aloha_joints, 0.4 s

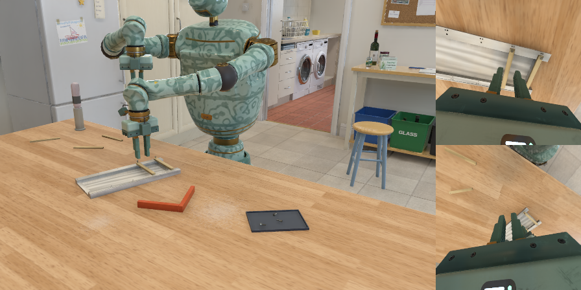R joints 102 16 -73 89 141 -136 85, 509 -45 1012, 0 0 -100, -63 78 0, 13. L joints 92 8 -89 50 114 -101 147, 631 89 828, -1 1 -100, -96 29 1, 24. Torso joints 248. Base. Camera 1459 987 1286, -77 -55 -33, -58 81 1
[1.605, 0.145, -1.552, 0.876, 1.991, -1.765, 2.566, 0.22, 1.786, 0.280, -1.281, 1.556, 2.464, -2.373, 1.482, 0.12, 0.248, 0.000, 0.000, 0.000]

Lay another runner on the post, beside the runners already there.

[1.604, 0.139, -1.552, 0.865, 1.991, -1.766, 2.562, 0.22, 1.783, 0.283, -1.278, 1.555, 2.463, -2.373, 1.478, 0.12, 0.248, 0.014, -0.022, -0.002]
